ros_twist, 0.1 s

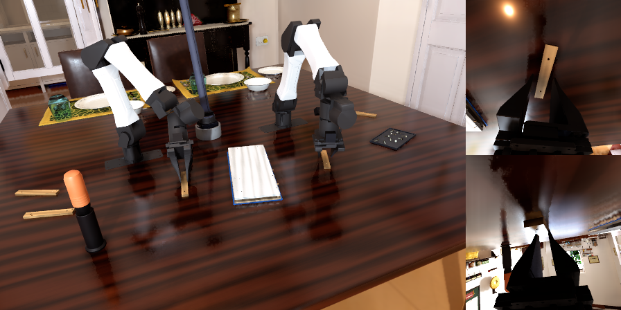R 302 -176 14, 72 -17 -67, 22 97 0, 18. L 384 273 23, 0 0 -100, 48 88 0, 35. Camera 1188 -324 542, -84 29 -46, 36 93 -7

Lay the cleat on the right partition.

right_twist: {linear: {x: -0.009, y: -0.007, z: 0.054}, angular: {x: -0.05, y: 0.06, z: -0.01}}
right_gripper: {position: 0.008}
left_twist: {linear: {x: 0.003, y: 0.000, z: -0.023}, angular: {x: 0.01, y: 0.06, z: 0.00}}
left_gripper: {position: 0.035}
